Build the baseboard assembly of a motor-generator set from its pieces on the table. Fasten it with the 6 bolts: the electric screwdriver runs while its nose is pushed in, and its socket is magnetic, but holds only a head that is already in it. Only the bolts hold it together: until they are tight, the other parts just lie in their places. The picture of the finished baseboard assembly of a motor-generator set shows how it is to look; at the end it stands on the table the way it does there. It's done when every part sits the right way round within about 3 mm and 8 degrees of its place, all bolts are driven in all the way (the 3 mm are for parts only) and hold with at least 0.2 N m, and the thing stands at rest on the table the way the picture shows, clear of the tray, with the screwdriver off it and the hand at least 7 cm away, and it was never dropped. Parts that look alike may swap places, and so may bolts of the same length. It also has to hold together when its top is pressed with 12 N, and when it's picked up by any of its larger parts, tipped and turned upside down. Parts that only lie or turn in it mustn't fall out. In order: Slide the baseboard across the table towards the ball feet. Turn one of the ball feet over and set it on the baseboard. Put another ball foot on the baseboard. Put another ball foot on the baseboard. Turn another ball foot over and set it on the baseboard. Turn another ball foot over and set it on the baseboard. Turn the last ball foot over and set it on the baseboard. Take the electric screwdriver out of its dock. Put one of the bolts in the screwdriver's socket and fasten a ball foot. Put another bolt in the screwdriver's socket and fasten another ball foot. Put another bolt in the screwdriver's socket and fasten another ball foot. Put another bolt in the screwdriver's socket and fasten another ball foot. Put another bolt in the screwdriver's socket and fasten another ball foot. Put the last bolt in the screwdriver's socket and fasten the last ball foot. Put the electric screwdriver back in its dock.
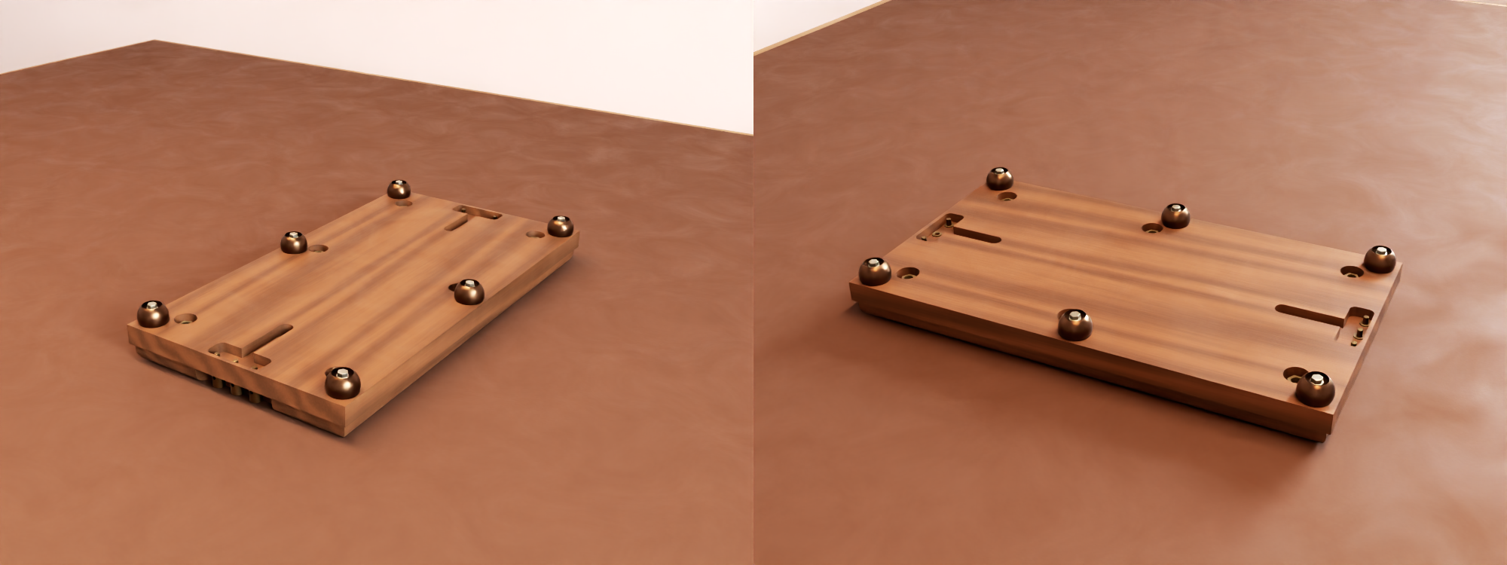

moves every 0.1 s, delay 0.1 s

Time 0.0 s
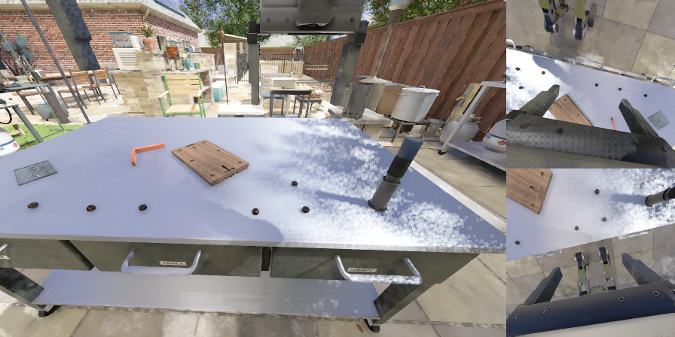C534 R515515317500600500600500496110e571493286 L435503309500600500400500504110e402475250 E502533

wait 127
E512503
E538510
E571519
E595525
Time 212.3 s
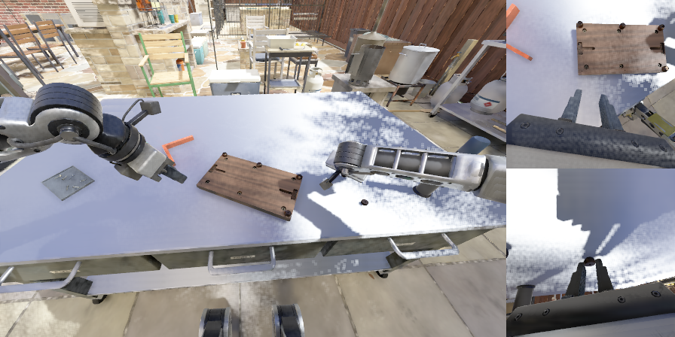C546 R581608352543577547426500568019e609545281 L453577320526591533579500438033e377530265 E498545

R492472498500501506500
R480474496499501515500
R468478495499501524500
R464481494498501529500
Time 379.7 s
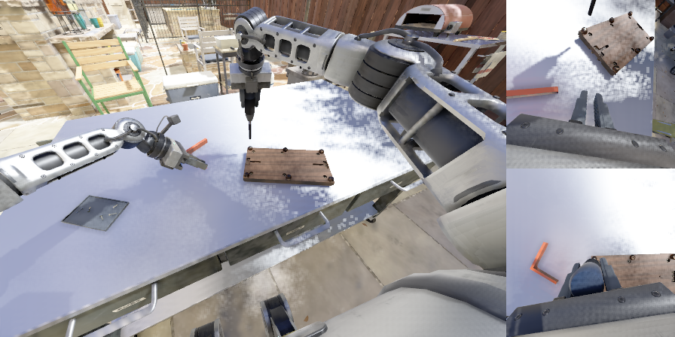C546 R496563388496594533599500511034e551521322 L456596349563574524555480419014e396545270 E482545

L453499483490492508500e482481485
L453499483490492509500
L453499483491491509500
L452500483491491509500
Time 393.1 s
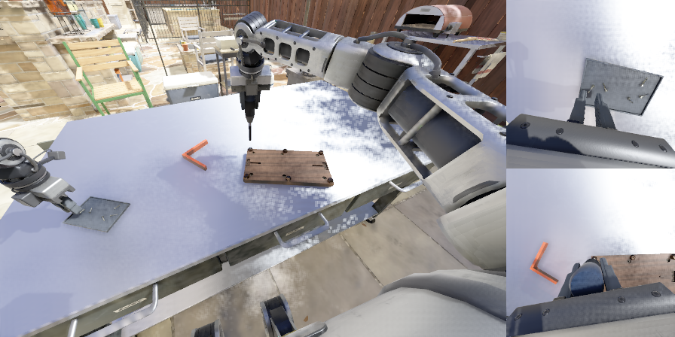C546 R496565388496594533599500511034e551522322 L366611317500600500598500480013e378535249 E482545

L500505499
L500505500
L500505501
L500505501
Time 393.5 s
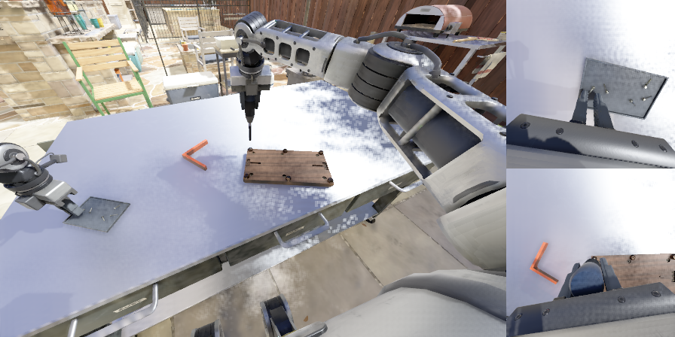C546 R496565388496594533599500511034e551522322 L366613317500600500598500481012e378536249 E482545

L500505500
L500505500
L500505500
L500504500
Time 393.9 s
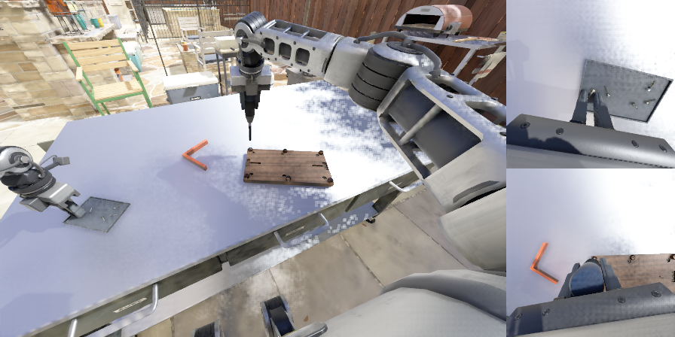C546 R496565388496594533599500511034e551522322 L366616317500600500598500481012e379537250 E482545

L500500500
hold
hold
hold
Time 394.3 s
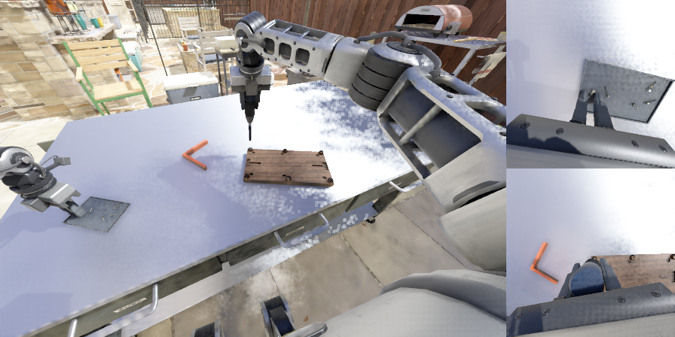C546 R496565388496594533599500511034e551522322 L366616317500600500598500481012e379537250 E482545

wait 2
L499500499500500500497
hold
L500500500499500500497
hold
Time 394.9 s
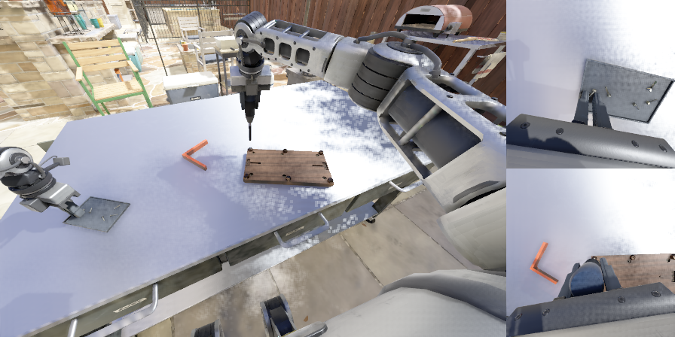C546 R496565388496594533599500511034e551522322 L366616317500600500598500481002e379537250 E482545

L500500500500500500497
hold
hold
hold
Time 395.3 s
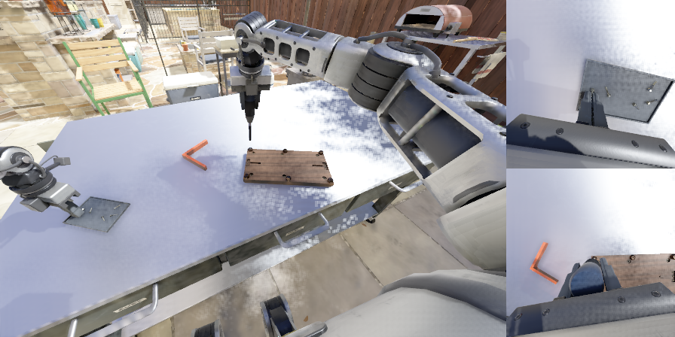C546 R496565388496594533599500511034e551522322 L366616317500600500598500481001e379537250 E482545

hold
L500500500500500500507
hold
hold
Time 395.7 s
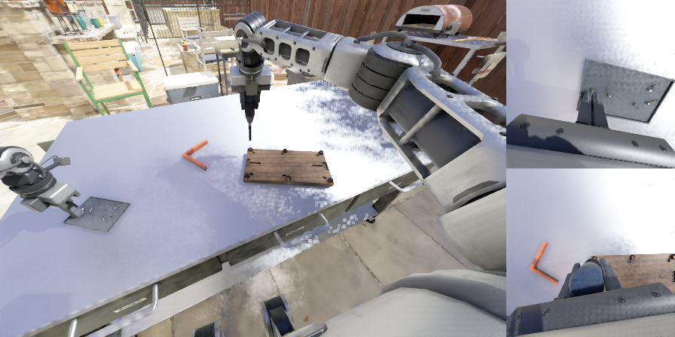C546 R496565388496594533599500511034e551522322 L366616317500600500598500481002e379537250 E482545

L500500500500500500507
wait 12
L501497499
L501492499
L506485500501501498500
L516479501504504494500
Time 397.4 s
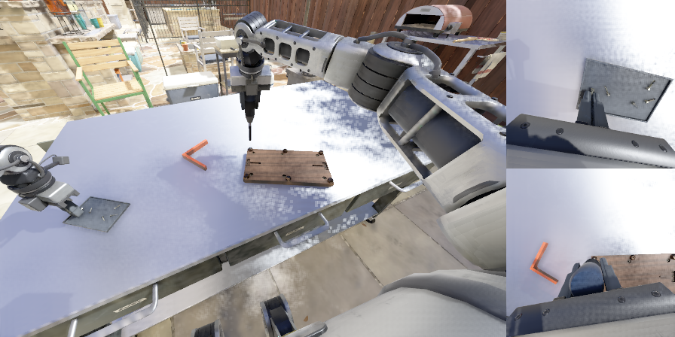C546 R496565388496594533599500511034e551522322 L366614317500600500598500480002e378535249 E482545

R499498498 L528477502507508489500
R497495494500499500500 L541480503509511484500
R493491486500497500500 L550484504512512482500
R490486476500496500500 L554487504514512482500
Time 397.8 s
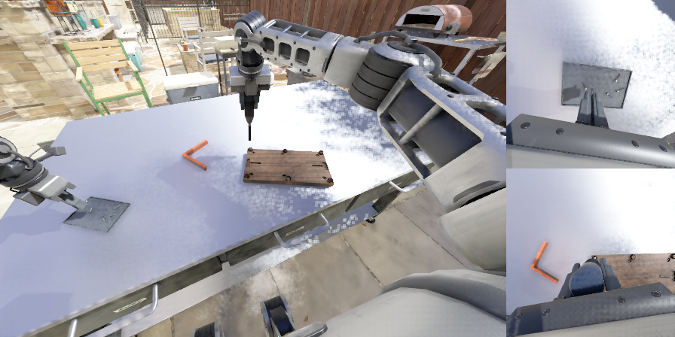C546 R495564386496594533599500512034e552521322 L381604318519598510593485467002e374534241 E482545

R486482468500495500500 L555487503515512482500
R482479462499494500500 L555486504517512482500
R480479459499493500500 L555487505518511483500
R480481460500492500500 L555490505519511483500e499510491
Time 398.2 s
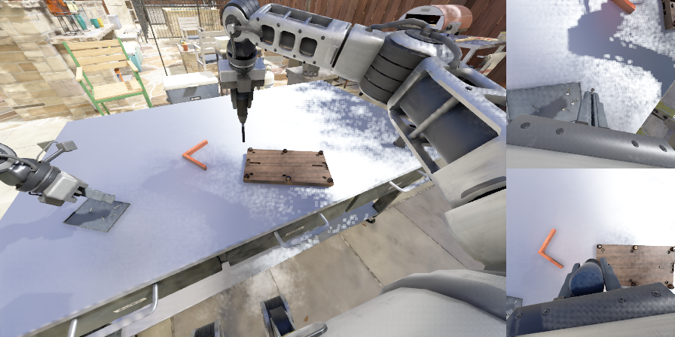C546 R489557374494594532598500519034e555518321 L402599319544587524581473448002e373537235 E482545

R480483460500492500500 L555492504519510483500
R479485457499493500500 L553492504519509484500
R478487455499493500500 L552493504520509484500
R478488456500492500500 L554495505521509484500
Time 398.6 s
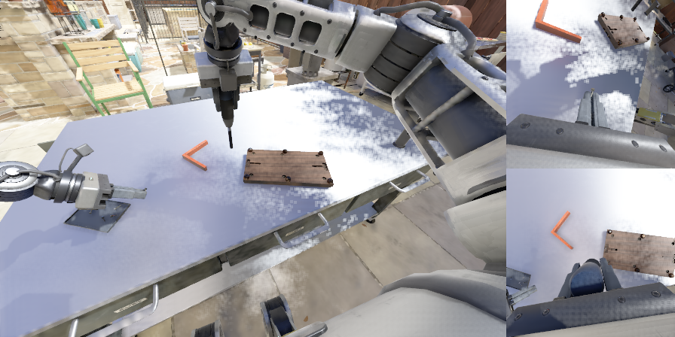C546 R479550353490594531595500531034e553513320 L429595321570560538563474427002e373546233 E482545

R478490457500492500500 L554496505521508484500
R477492456500492500500 L552495504522506485500
R478496458500493500500 L549494503522504486500
R482501464500494500500 L544493502520503487500
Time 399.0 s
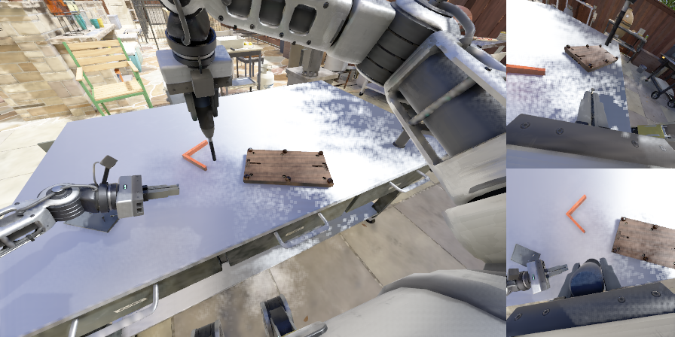C546 R469546334486594530591500543034e546510319 L452593323585528544549487414002e380563234 E482545

R488506475500495500500 L535494501517502490500e519533503
R494511488 L523497501512501493500
R499510497 L513498501506500496500
R500505500 L505499500502500499500
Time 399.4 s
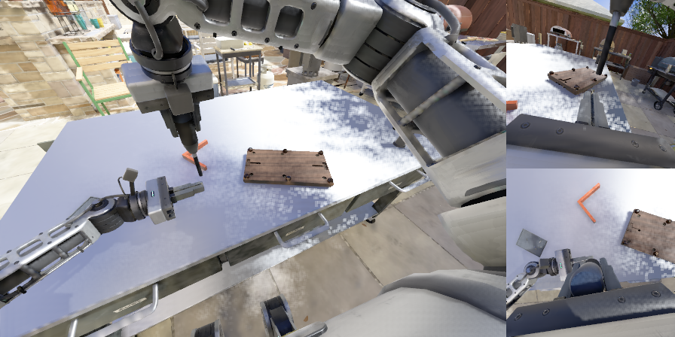C546 R464549325485594529588500547034e543511319 L466590324589506545545499411002e386573235 E482545

hold
L500501500
hold
hold
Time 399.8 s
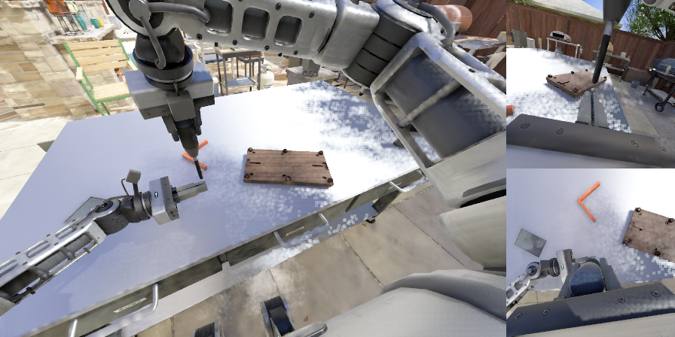C546 R464550325484594529588500547034e543511319 L467590324589505545546500411002e387573235 E482545

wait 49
R501500500
R502503500
R502505500
R502506501
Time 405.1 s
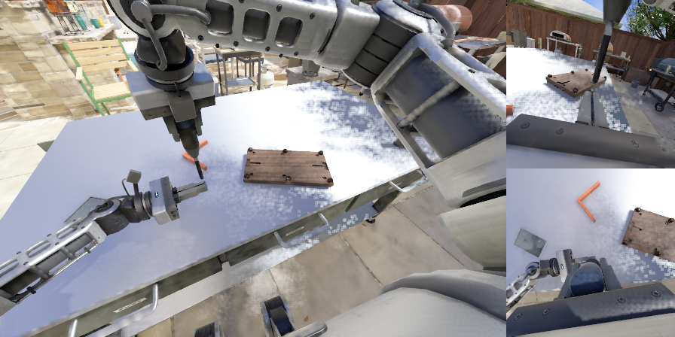C546 R465551325484594529588500547034e543512320 L467590324589505545545500411002e387573235 E482545

R501504501 L500499499
hold
R500499499
hold
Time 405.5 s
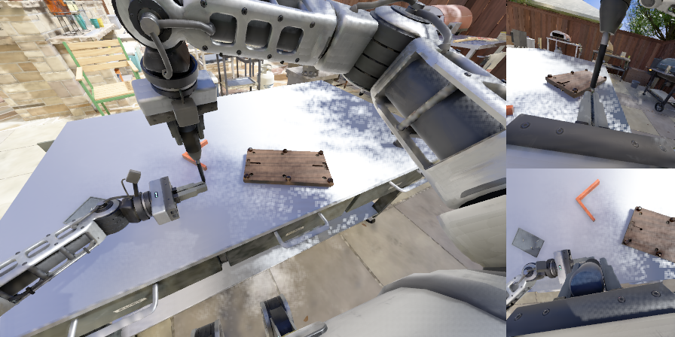C546 R465553325484594529588500547034e544513320 L467590324589505545545500411002e386573235 E482545

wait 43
R501500500
R501502499
R501504499
R501504500
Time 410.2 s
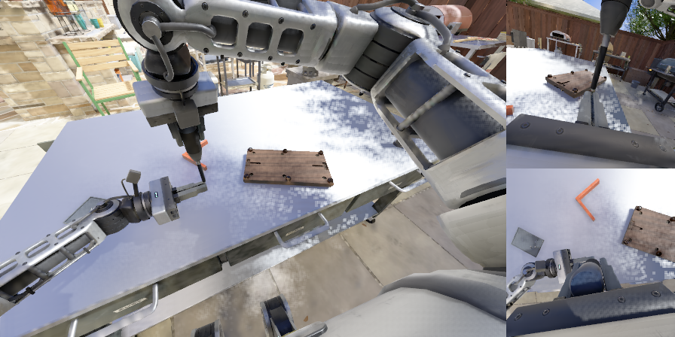C546 R465554325484594529588500547034e544513320 L467590324589505545545500411002e386573235 E482545

R501504500
R500504500
R500505500
R500506499 L500498500501500499507
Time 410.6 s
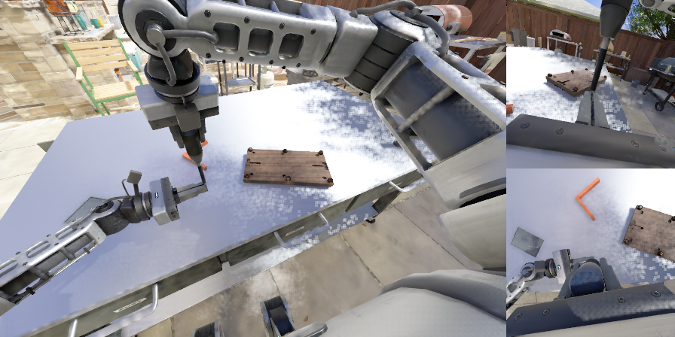C546 R465555325484594529588500547034e544514320 L467591324589506545546500411002e386573235 E482545

R501505499
R501505500
R501505500 L500497501
R501505500
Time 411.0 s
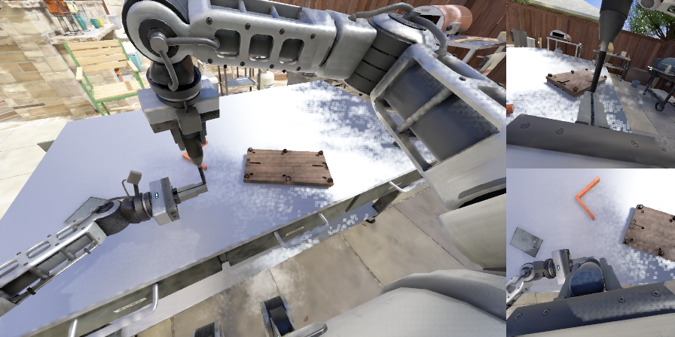C546 R465556325484594529588500547034e545515320 L467591324589506545546500411002e387573235 E482545

L500497500
R500504499
R500504499
hold
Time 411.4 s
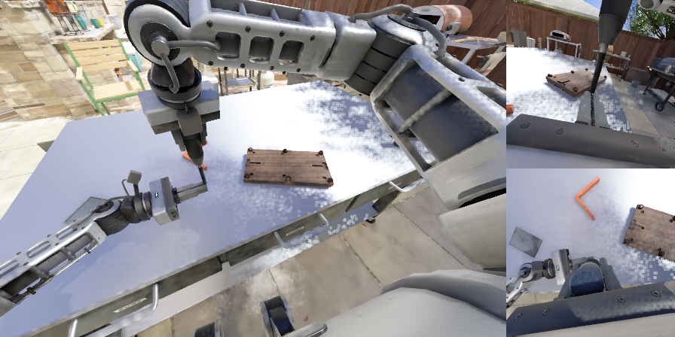C546 R465557325484594530588500547034e545515320 L466591324589506545545500411002e387573235 E482545

hold
hold
hold
R501504500
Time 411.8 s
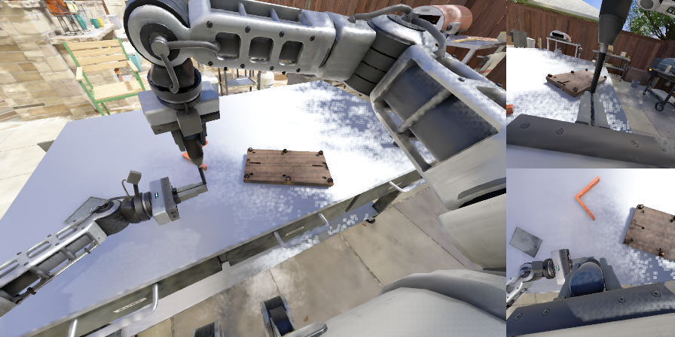C546 R465557325484594530588500547034e545515320 L466591324589506545545500411003e387574235 E482545

hold
hold
hold
hold
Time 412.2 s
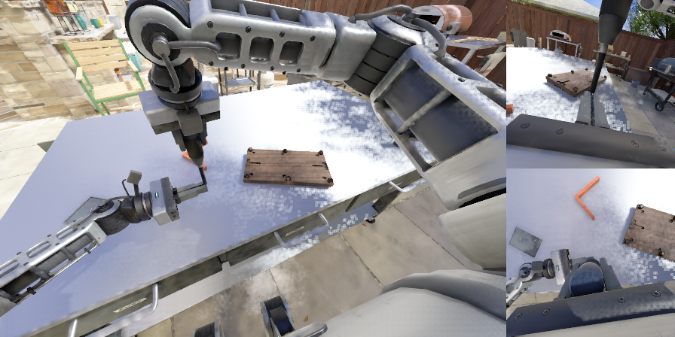C546 R465557325484594530588500548034e545515320 L466591324589506545545500411003e387573235 E482545

hold
hold
hold
hold
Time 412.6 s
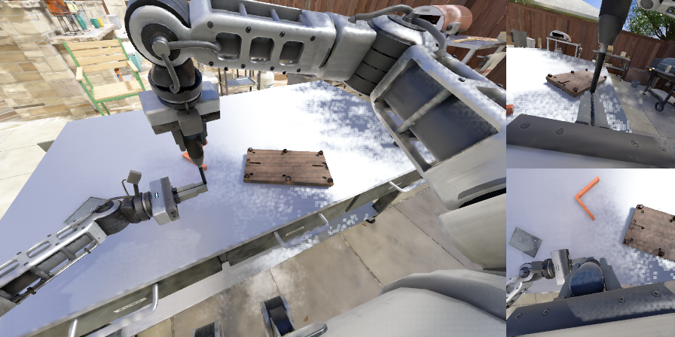C546 R466557325484594530588500547034e545515320 L467591324589506545545500411003e387573235 E482545

hold
hold
hold
hold
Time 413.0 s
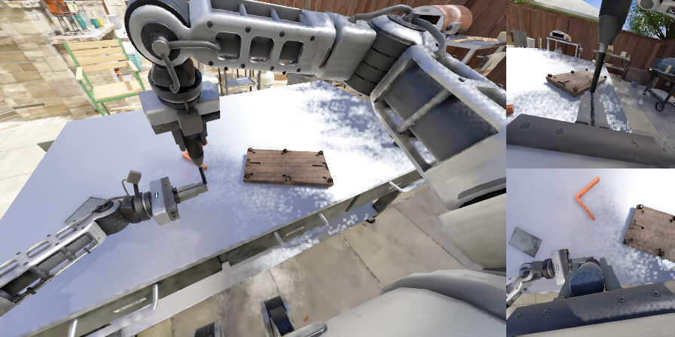C546 R466557325484594529588500547034e545515320 L466591324589506545546500411003e387573235 E482545

hold
hold
hold
hold
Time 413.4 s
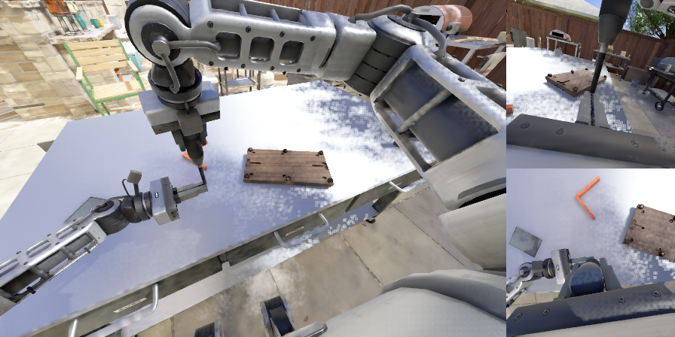C546 R466557325484594529588500548034e545515320 L467591324589506545545500411003e387573235 E482545

hold
hold
hold
hold
